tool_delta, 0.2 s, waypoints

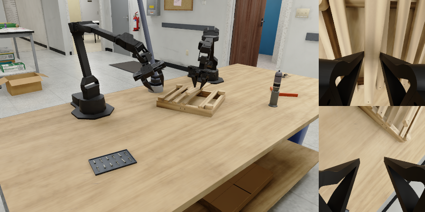R -8 342 1077, 41 91 12, 91 -42 6, 46. L 213 406 1285, -13 99 -1, -84 -10 53, 28. Camera 512, 0 37 93, 100 0 0

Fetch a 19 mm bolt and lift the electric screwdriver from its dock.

R467492481505481488500 L495487518509493493490
